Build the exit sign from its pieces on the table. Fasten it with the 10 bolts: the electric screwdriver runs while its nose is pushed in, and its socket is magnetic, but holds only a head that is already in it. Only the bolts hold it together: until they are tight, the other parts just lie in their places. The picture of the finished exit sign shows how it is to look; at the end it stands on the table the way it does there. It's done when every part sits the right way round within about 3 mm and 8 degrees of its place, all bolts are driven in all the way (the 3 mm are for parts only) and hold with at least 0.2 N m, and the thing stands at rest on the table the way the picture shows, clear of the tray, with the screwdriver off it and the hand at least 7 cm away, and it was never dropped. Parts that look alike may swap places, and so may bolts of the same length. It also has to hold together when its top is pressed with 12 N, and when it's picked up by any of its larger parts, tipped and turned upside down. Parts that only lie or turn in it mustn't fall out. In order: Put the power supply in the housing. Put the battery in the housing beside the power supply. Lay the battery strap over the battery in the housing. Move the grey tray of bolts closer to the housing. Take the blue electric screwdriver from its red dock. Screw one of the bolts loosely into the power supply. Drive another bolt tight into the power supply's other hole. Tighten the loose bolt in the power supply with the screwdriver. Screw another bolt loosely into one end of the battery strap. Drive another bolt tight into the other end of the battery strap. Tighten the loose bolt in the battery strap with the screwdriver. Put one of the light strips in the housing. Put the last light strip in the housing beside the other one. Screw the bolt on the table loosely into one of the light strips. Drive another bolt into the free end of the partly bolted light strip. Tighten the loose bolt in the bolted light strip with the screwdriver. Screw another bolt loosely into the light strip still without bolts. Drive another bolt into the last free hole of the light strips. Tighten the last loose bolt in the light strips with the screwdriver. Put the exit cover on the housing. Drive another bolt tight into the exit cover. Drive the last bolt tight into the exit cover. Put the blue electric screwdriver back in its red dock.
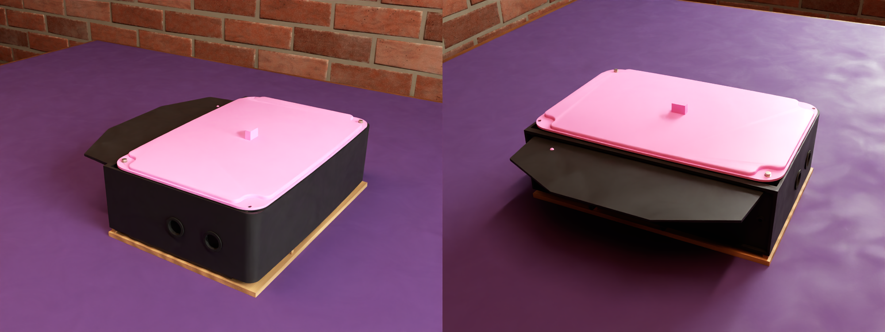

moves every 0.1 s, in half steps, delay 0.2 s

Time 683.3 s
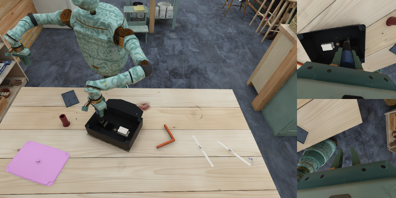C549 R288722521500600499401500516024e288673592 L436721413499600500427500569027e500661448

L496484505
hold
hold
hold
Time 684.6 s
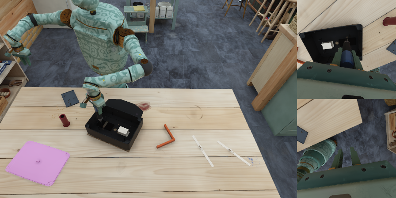C549 R288722521500600499401500516024e288673592 L435719414499600500427500569027e500659448

hold
hold
hold
hold
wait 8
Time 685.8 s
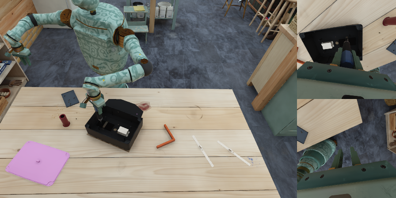C549 R288722521500600499401500516024e288673592 L435719414499600500427500569027e500659448

hold
hold
hold
hold
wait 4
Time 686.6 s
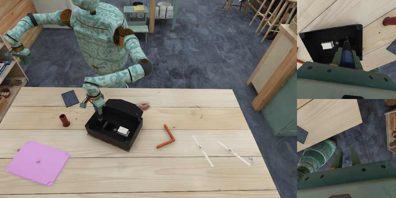C549 R288722521500600499401500516024e288673592 L435719414499600500427500569027e500659448

hold
hold
hold
hold
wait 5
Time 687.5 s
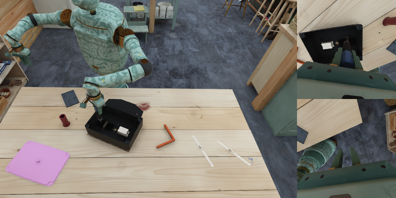C549 R288722521500600499401500516024e288673592 L435719414499600500427500569027e500659448

hold
hold
hold
hold
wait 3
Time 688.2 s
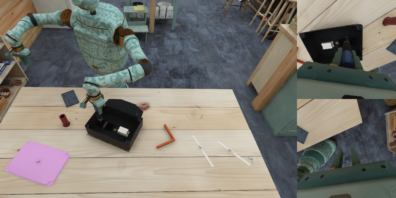C549 R288722521500600499401500516024e288673592 L435719414499600500427500569027e500659448

hold
hold
hold
hold
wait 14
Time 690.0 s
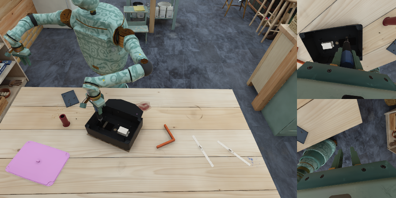C549 R288722521500600499401500516024e288673592 L435719414499600500427500569027e500659448

hold
hold
hold
hold
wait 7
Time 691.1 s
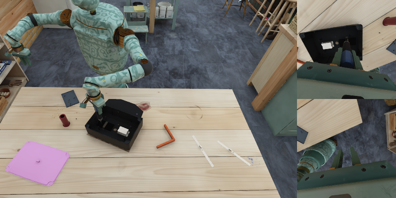C549 R288722521500600499401500516024e288673592 L435719414499600500427500569027e500659448

hold
hold
hold
hold
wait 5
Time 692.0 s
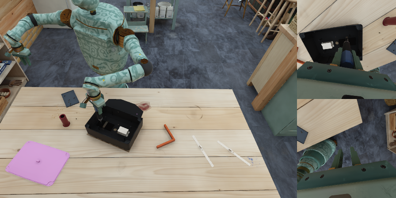C549 R288722521500600499401500516024e288673592 L435719414499600500427500569027e500659448

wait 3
L499502502
L497512501
L497520501
L497522501
L500518500
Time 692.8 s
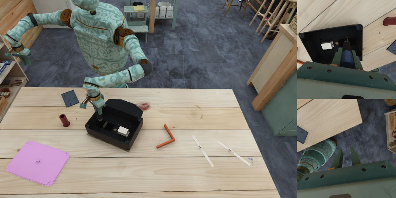C549 R288722521500600499401500516024e288673592 L435721414500600500427500569027e500661447

L499512502
L499506502
L500504500
hold
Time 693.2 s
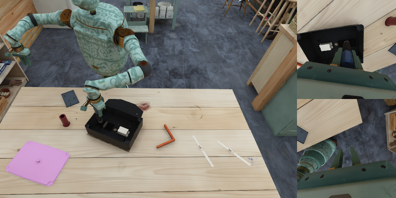C549 R288722521500600499401500516024e288673592 L434725414499600500427500569027e499662447

hold
L501498503
hold
hold
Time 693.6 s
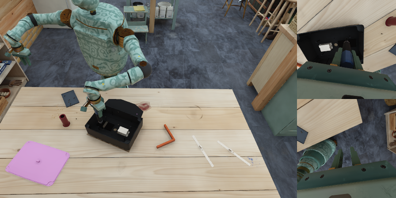C549 R288722521500600499401500516024e288673592 L434726414500600500427500569027e499663447

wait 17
L499502502
L499504502
hold
L502500501
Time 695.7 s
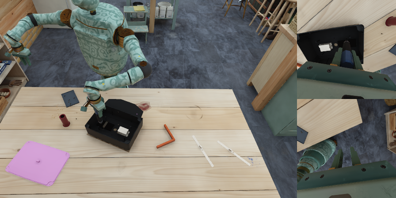C549 R288722521500600499401500516024e288673592 L434727414500600500427500569027e499663447

L503500499
hold
L502500496
hold
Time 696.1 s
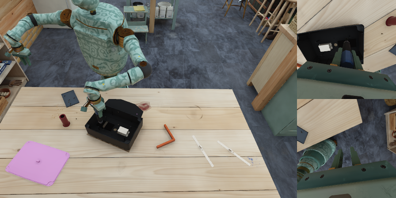C549 R288722521500600499401500516024e288673592 L435727414499600500427500569027e499663447

hold
L502500501
hold
hold
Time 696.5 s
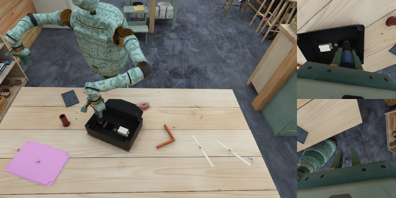C549 R288722521500600499401500516024e288673592 L435727414499600500427499569027e499663447

hold
hold
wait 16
L499502502
L499506502
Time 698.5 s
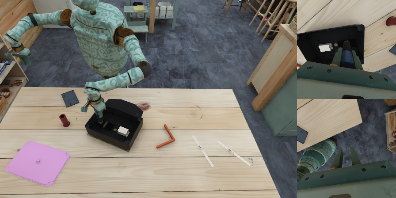C549 R288722521500600499401500516024e288673592 L435727414499600500427499569027e499663447

L499508502
L500510500
hold
hold
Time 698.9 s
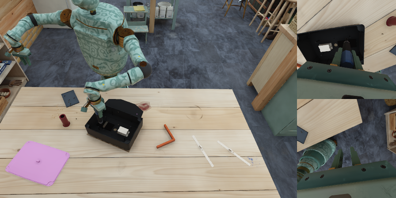C549 R288722521500600499401500516024e288673592 L435728414500600500427500569027e499664447

L500506500
hold
hold
hold
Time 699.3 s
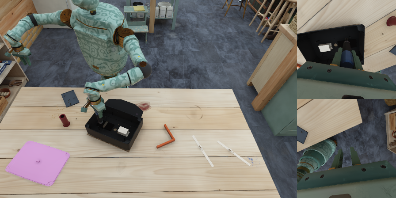C549 R288722521500600499401500516024e288673592 L435728414500600500427500569027e499664447

L500506500
hold
hold
L502506501
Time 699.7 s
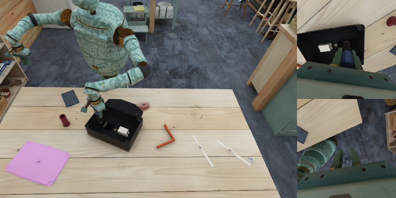C549 R288722521500600499401500516024e288673592 L434728414500600500427500569027e499664447

hold
hold
L500506500
L500508500
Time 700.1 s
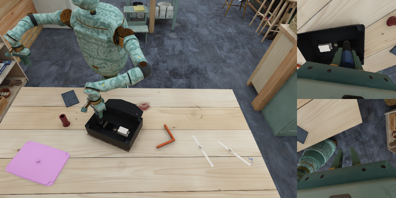C549 R288722521500600499401500516024e288673592 L435728414500600500427500569027e499664447

hold
hold
hold
hold
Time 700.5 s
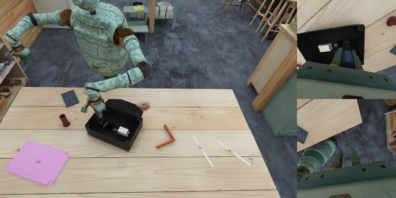C549 R288722521500600499401500516024e288673592 L435728414500600500427500569027e499664447

hold
hold
L503506499
hold
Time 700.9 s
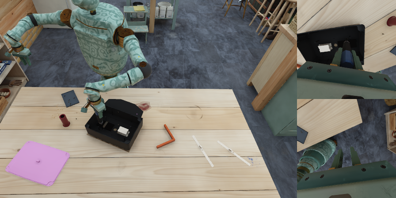C549 R288722521500600499401500516024e288673592 L435728414500600500427500569027e499664447

hold
hold
hold
hold
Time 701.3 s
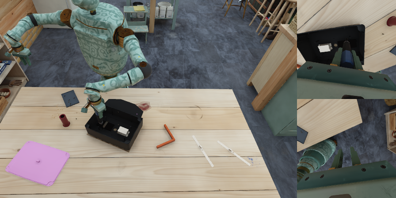C549 R288722521500600499401500516024e288673592 L435728414499600500427500568027e499664447

hold
hold
hold
L502504501
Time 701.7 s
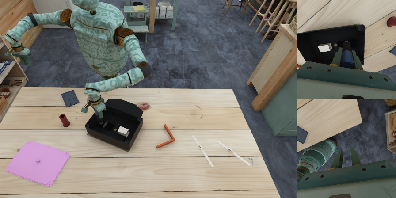C549 R288722521500600499401500516024e288673592 L435728414499600500427500568027e499664447

L500500500
L500496500
L500494500
L500492500
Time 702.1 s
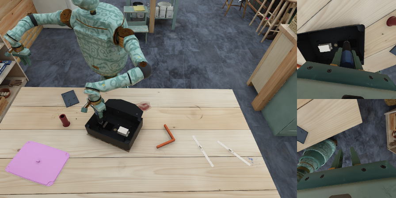C549 R288722521500600499401500516024e288673592 L435728414500600500427500569027e499664447

hold
hold
hold
hold
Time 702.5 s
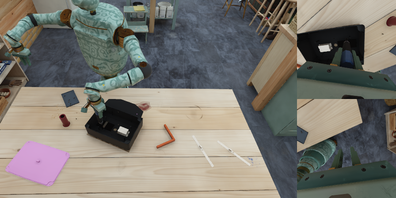C549 R288722521500600499401500516024e288673592 L435728414499600500427500568027e499664447

hold
hold
hold
L502498501
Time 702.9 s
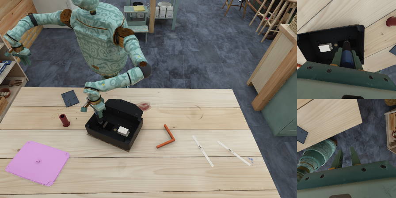C549 R288722521500600499401500516024e288673592 L435727414499600499427500569027e499663447

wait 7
L499494502
L499488502
L504478511
L514468531
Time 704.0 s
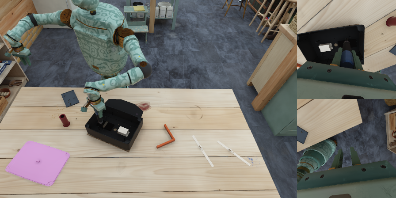C549 R288722521500600499401500516024e288673592 L434726414499600500427500569027e499663447

L523470554
L530484570501500498500
L528502565
L515516537
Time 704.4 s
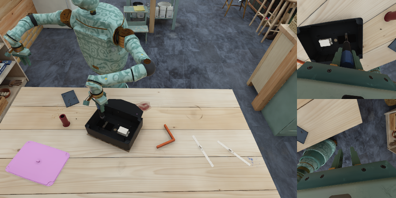C549 R288722521500600499401500516024e288673592 L440721426500600499427501569027e507660451

L505520512
L501512503
hold
hold
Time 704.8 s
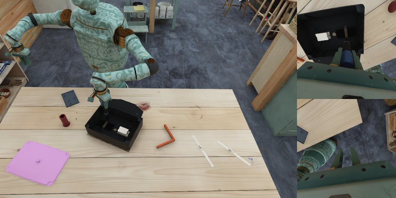C549 R288722521500600499401500516024e288673592 L441725429500600500427500569027e509662452

hold
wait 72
L500498500
L497502501
L497506501
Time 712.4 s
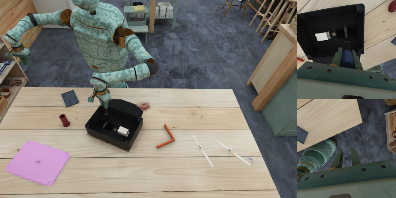C549 R288722521500600499401500516024e288673592 L441725429500600500427500569027e509662452

L499508502
L502508501
L502510501
L501510503
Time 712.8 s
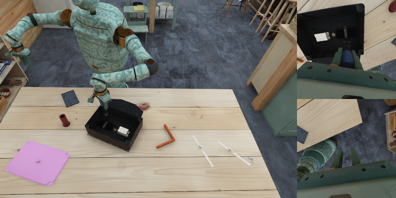C549 R288722521500600499401500516024e288673592 L441727429500600500427500569027e509663452

L501510503
L502508501
hold
hold
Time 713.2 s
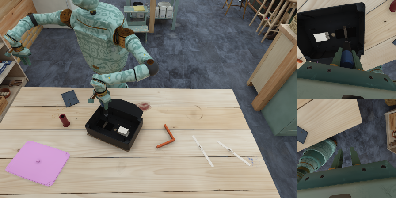C549 R288722521500600499401500516024e288673592 L441728429500600500427500569027e509663452

L500506500
hold
L500506500
hold
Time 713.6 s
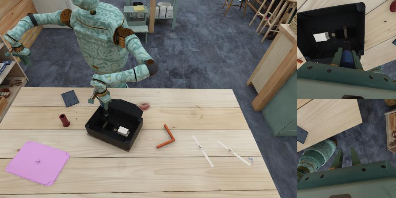C549 R288722521500600499401500516024e288673592 L440728429500600500427500568027e508663452

L502506501
hold
L502506501
hold
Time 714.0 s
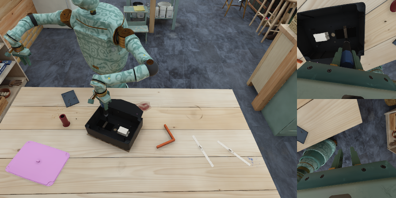C549 R288722521500600499401500516024e288673592 L441728429500600500427500568027e509663452

L500506500
L500508500
hold
hold
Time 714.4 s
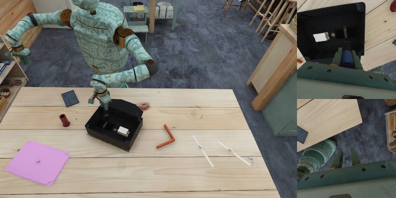C549 R288722521500600499401500516024e288673592 L440729429501600500427500568027e508663452

hold
hold
hold
hold
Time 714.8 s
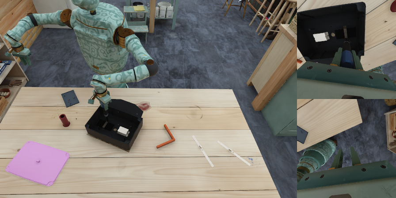C549 R288722521500600499401500516024e288673592 L440729429501600500427500568027e508663452

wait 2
L502502501
L502496501
L502494501
L502492501
hold
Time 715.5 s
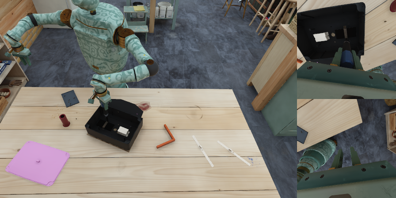C549 R288722521500600499401500516024e288673592 L441728429500600500427500569027e509663452

L499492502
hold
hold
hold
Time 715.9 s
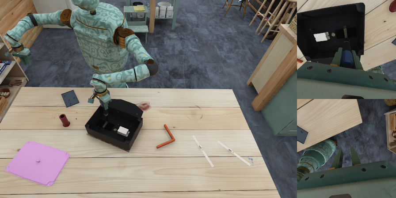C549 R288722521500600499401500516024e288673592 L441727429500600500427500569027e509663452

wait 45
L502492501
L500482500
L500462500
L500444500
L500426500
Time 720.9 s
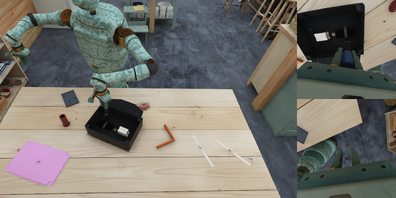C549 R288722521500600499401500516024e288673592 L441723429500600500427500568027e509661452

L498414499
L498410499
L501412498
L503430499
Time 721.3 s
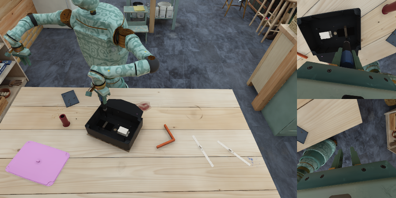C549 R288722521500600499401500516024e288673592 L440708429500600500427500569027e509654452

L500450500
L499472502
L500488500
hold
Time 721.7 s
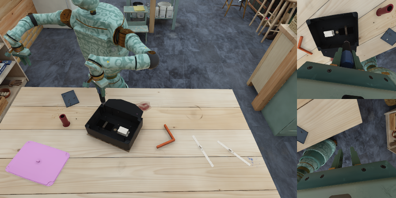C549 R288722521500600499401500516024e288673592 L440695428500600500427500569027e508649452

hold
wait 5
B500501501
B498507510
B495517524
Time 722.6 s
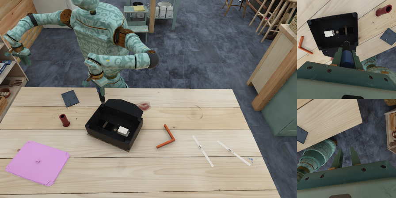C549 R288722521500600499401500516024e288673592 L441695428500600500427500569027e508649452

B492527539
R507494499501500503500 B489535551
B487541558
B486542560
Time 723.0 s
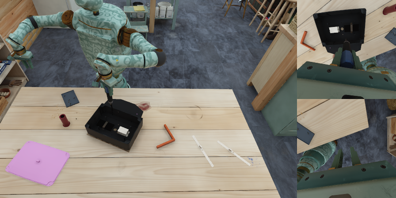C549 R301722507500600499400500507024e297673575 L461694428501600500421501562027e531649460

B487540558
B489536551
B492528539
B495518525
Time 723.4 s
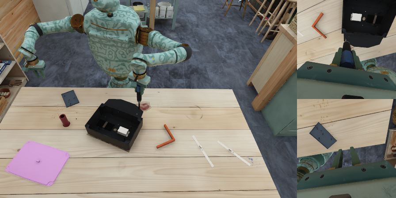C549 R332722483499600499401499489024e315673550 L504695434500600500412500547027e565649477

R495502502 B498509512
B500510514
B501521528
L509500500 B501533544
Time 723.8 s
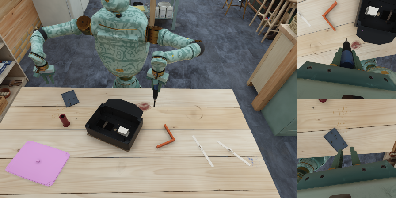C549 R344722475500600499402499482024e322673541 L519694438500600500409500541027e577649484

B501543556
B501547562
B501547562
B501542556
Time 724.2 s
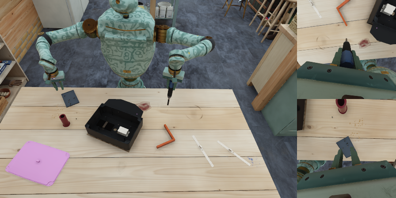C549 R374722456500600499405500468024e345673517 L552695445500600500404500527027e605649501

B501535546
B501524531
B501511515
B503508512
